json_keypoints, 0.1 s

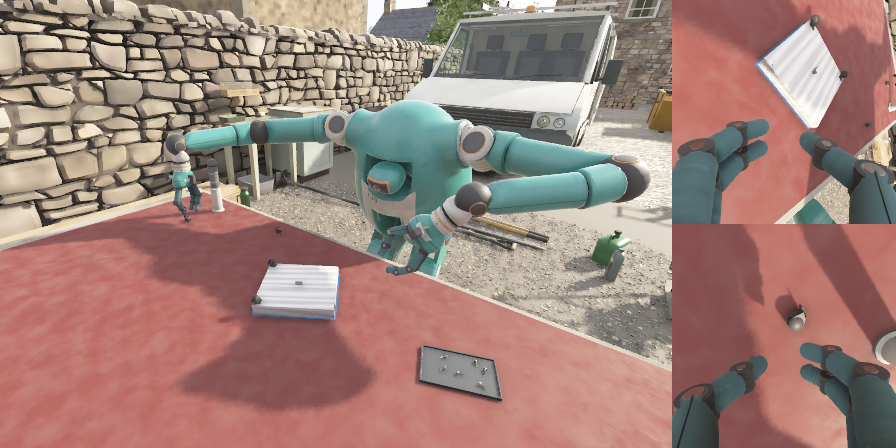R 465 -636 824, 0 1 -100, -93 -36 0, 30, tips 0 -24 146, 12 23 147, -12 23 147. L 420 172 895, 25 -63 -74, -25 -78 58, 29, tips 0 23 145, 12 -22 146, -12 -23 147. Base. Camera 1048 486 1312, -72 -55 -43, -61 79 2
{"right": {"points": [465.1, -636.5, 943.6, 488.6, -626.7, 823.7, 441.7, -644.5, 823.5], "thumb": [0.0, -24.3, 145.5], "index": [11.5, 23.0, 147.0], "middle": [-11.5, 23.0, 147.1]}, "left": {"points": [390.1, 247.6, 982.9, 413.8, 153.1, 908.8, 426.1, 191.0, 880.5], "thumb": [0.0, 23.5, 145.1], "index": [11.5, -22.0, 146.2], "middle": [-11.5, -22.9, 147.0]}, "base": [0.0, 0.0, 0.000]}

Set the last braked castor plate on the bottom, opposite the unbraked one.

{"right": {"points": [463.0, -664.4, 934.6, 487.0, -657.1, 814.6, 438.9, -672.1, 814.6], "thumb": [0.0, -24.1, 145.5], "index": [11.5, 22.4, 146.9], "middle": [-11.5, 22.5, 147.0]}, "left": {"points": [390.4, 247.9, 982.9, 413.9, 153.1, 908.9, 426.2, 191.2, 880.4], "thumb": [0.0, 22.9, 145.0], "index": [11.5, -22.3, 146.3], "middle": [-11.5, -23.0, 147.0]}}
